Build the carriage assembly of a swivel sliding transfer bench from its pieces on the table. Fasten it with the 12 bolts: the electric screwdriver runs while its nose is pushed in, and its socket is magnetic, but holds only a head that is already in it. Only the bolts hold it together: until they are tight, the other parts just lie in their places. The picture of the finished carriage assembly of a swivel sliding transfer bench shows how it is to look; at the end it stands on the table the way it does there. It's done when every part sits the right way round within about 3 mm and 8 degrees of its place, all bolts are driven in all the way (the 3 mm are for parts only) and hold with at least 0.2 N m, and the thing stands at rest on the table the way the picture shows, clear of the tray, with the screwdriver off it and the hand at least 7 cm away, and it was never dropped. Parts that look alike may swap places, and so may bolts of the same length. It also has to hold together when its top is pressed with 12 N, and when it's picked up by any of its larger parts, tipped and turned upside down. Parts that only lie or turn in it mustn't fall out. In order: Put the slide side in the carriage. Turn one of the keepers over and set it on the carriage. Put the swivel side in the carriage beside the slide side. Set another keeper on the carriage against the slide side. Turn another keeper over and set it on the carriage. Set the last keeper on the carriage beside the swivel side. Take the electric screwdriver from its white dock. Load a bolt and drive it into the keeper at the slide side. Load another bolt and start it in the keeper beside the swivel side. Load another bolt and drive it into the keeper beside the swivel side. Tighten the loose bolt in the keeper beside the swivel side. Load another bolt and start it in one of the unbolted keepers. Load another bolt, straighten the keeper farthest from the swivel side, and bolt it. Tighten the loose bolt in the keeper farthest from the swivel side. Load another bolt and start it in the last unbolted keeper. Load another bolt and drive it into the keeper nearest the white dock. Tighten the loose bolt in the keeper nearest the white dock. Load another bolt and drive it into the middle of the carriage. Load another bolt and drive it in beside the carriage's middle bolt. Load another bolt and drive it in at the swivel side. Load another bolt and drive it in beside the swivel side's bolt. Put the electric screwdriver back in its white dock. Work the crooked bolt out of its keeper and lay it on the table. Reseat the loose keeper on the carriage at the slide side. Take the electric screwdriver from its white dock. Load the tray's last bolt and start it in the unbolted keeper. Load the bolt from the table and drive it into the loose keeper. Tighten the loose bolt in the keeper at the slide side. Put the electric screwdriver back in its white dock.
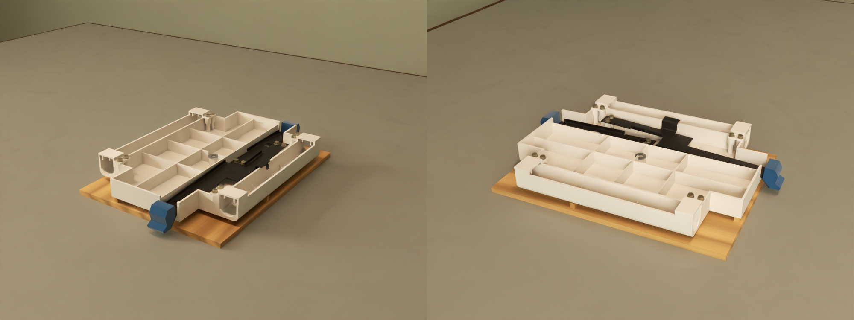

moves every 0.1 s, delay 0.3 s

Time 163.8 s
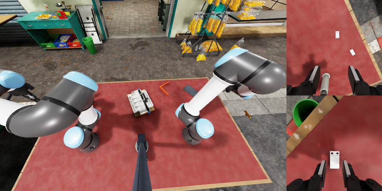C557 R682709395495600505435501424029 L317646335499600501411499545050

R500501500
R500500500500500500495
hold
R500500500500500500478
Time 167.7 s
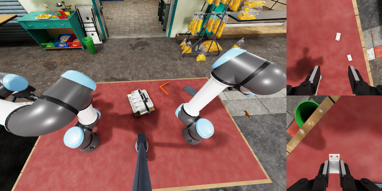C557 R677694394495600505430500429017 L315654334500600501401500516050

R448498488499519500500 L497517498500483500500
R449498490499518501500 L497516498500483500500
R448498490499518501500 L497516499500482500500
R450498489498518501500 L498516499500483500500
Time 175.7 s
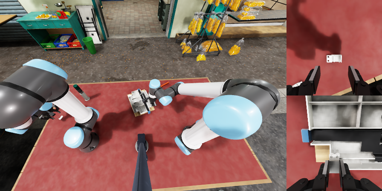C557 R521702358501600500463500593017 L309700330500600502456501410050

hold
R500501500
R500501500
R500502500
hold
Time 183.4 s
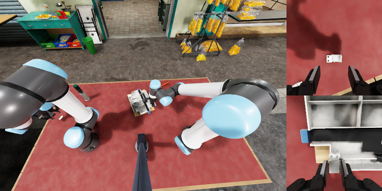C557 R521703358500600500465500594017 L309700330500600502456501410050

R500499500
R500497500
R500497500
hold
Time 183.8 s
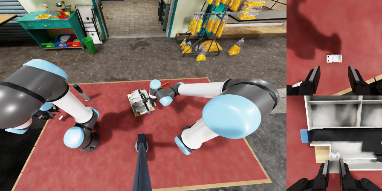C557 R521702358500600500465500594017 L309700330500600502456501410050

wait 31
R499500501
R499501501500499499500
R499502501
R499501501500499500500
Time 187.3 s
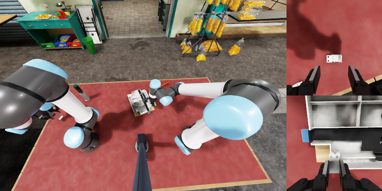C557 R521702358500600500465500594017 L309700330500600502456501410050

R500501500
R500501500
R500501500
R500501500
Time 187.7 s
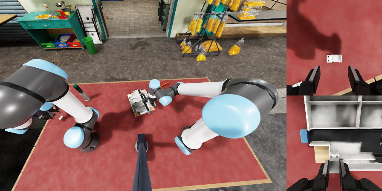C557 R521702358501600500463501593017 L309700330500600502456501410050

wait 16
R500500500
R500499500500500500514
R500499500500500500504
hold
hold
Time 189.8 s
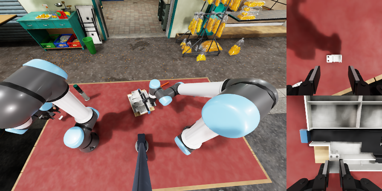C557 R521703358500600500463501593017 L309700330500600502456501410050

R500501500500500500508
hold
hold
hold
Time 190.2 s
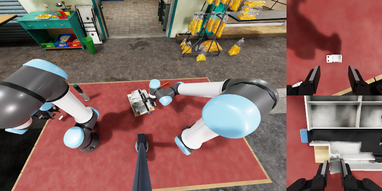C557 R520702358500600500463500593021 L309700330500600502456501410050

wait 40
R500500501
R500501502500498500495
hold
hold
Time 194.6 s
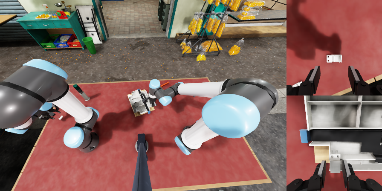C557 R520702358500600500463500593029 L309700330500600502456501410050

hold
R499500500500500500476
hold
R500500500
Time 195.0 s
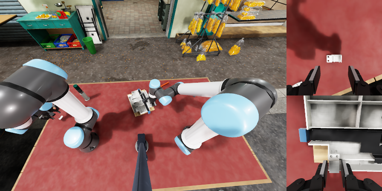C557 R521703359500600500462500592024 L309700330500600502456501410050

R501499500
R501497501
R500497501
hold
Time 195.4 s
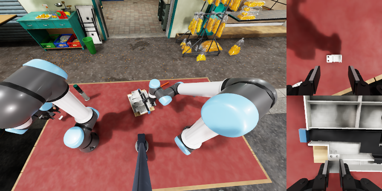C557 R520703359500600500462500592017 L309700330500600502456501410050

hold
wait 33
R501501498500501500500
R501501497500502499500
R500501498
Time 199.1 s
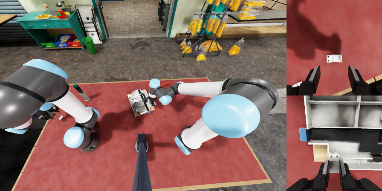C557 R520702359500600500462501592017 L309700330500600502456501410050

R500501499
R500501500
R500501500
R500502500
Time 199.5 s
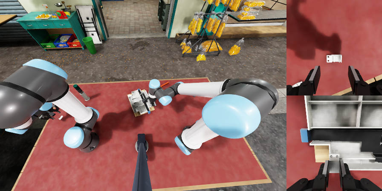C557 R521702358501600500463501593017 L309700330500600502456501410050

hold
hold
hold
hold
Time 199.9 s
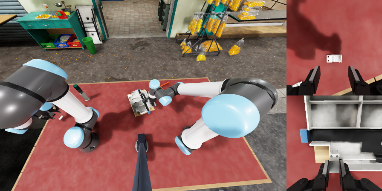C557 R521703358501600500463501593017 L309700330500600502456501410050

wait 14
R501500500500500500514
R501500500500500500504
R500500500
hold
R500500500500500500508
hold
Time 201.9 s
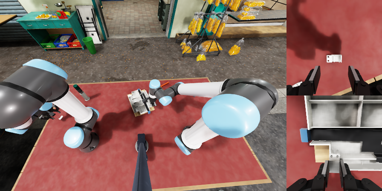C557 R521703358501600500463501593021 L309700330500600502456501410050

hold
hold
hold
hold
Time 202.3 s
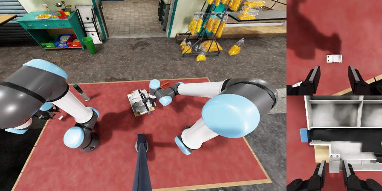C557 R521703358501600500463501593029 L309700330500600502456501410050

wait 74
L500501500
L500505500
L500511500499500500497
L500517500
L500521500
L500518500
L500512500
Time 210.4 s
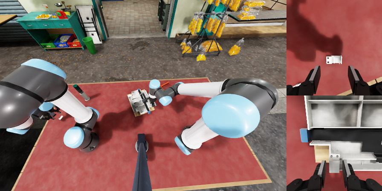C557 R521703358501600500463501593029 L309703330500600501456501410047

L500508500
L500506500
L500503500
L500501500
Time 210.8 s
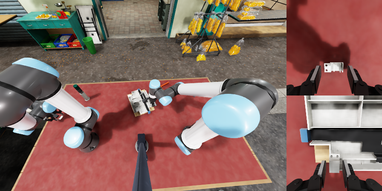C557 R521703358501600500463501593029 L309710330500600501456500410047

hold
L500500500500500500495
hold
hold
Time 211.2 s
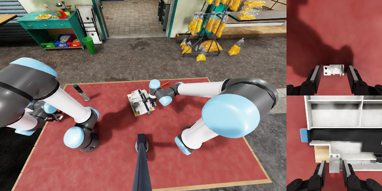C557 R521703358501600500463501593029 L309711330500600501456500410047

hold
L500500500500500500460
L500500500500500500460
L500500500500500500490
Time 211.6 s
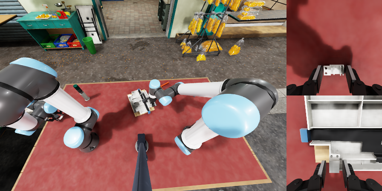C557 R521703358501600500463501593029 L309711330500600501456500410042

L500500500500500500490
L500500500500500500490
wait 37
R500499500 L500499500
R500494500 L500495500
R500486501 L500488499
R499474501501500501500 L500476499
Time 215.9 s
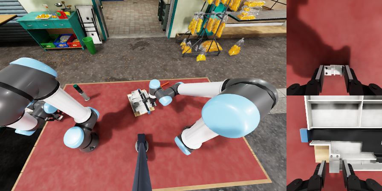C557 R521703358501600500463501593029 L309711330500600501456500410035

R497464500502500502500 L501465499
R489463498506499505500 L510461499497500497500
R480468497510498508500 L521464500495500494500
R476474497512498511500 L534472500492501491500
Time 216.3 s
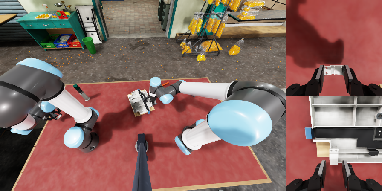C557 R520692358499600502463498593029 L309702330499600501456500410035

R475479498513497512500 L543481500490501489500
R475482498513497512500 L548486501489501488500
R475483497514497513504 L550488501488502487500
R475483497514498513500 L549488500488502486500
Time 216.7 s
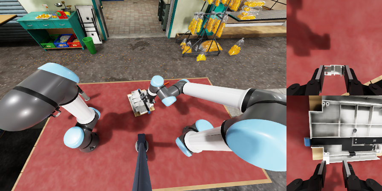C557 R511680357484597518462477590029 L323689330510599491455496411035

R475483496514498513496 L548486500488501486500
R475483497514497513500 L550485501488501486500
R475483497514497513500 L551485502488501486500
R475483497514498512500 L550486505488501486500
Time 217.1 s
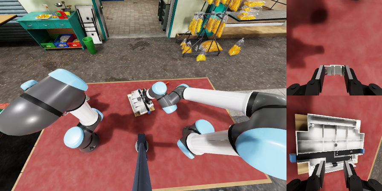C557 R500672356467587537466452581029 L344684330526593473452489413035

R475483497515498512500 L549486509489501486500
R475483497515498512500 L549486510488501486500
R475483497515498512504 L548486511488500486500
R475483498515498513500 L548485513489500486500
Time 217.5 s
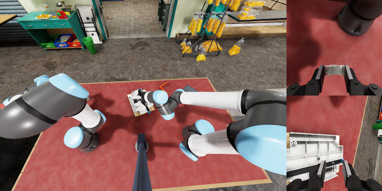C557 R489664354451570552473431567030 L366677332542580458447484417035

R476483498515498513496 L547485516488500485500
R476482498515498512500 L546486518488500485500
R474482498515498512500 L545486520488499485500
R473482499515499512500 L544485523489499486500
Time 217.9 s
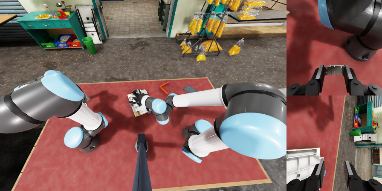C557 R478656353439547564486414550031 L387671337554563444442480421035

R473484501515499512500 L542485525489499486500
R472490507512499509500 L541485526488499486500
R472496514508499506500 L540486528488499486500
R478500516 L540486529489499486500
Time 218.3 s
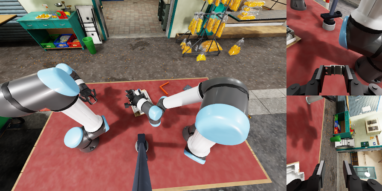C557 R467648352432522570500405530032 L406664347564542435438478425035

R486502513 L540487529489499486500
R493502508 L541487530488499486500
R498501503 L540486530488499486500
L536487528489499487500
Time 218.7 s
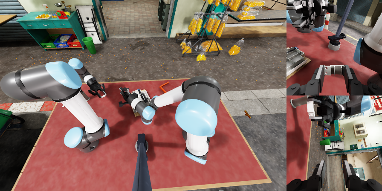C557 R457647358431514571504403523032 L424658359569518430433479429035

L532489526489499488500
L525492519491499491500
L517495512494499494500
L508498506
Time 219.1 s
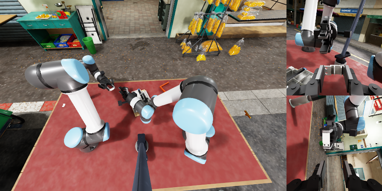C557 R457647359431514571505403523032 L439652370570495429429480432035

L503500503
hold
L500501500500500499500
hold
